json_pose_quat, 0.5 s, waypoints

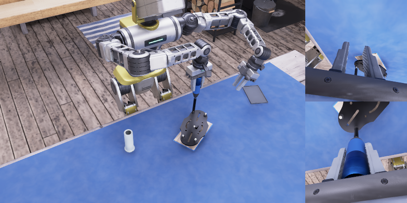R 343 91 975, 1 0 -100, 2 -100 0, 34. L 351 346 882, -10 -45 -89, 98 -22 0, 26. Base. Camera 1171 -601 1854, -65 36 -68, 48 88 0
{"right": {"position": [0.343, 0.091, 0.975], "rotation": [0.002, 1.000, 0.010, 0.006], "gripper": 0.034}, "left": {"position": [0.351, 0.346, 0.882], "rotation": [0.149, 0.758, 0.606, -0.188], "gripper": 0.026}, "base": [0.000, 0.000, 0.000]}

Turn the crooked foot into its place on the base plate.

{"right": {"position": [0.343, 0.092, 0.975], "rotation": [0.001, 0.954, 0.298, 0.007], "gripper": 0.000}, "left": {"position": [0.351, 0.346, 0.883]}}
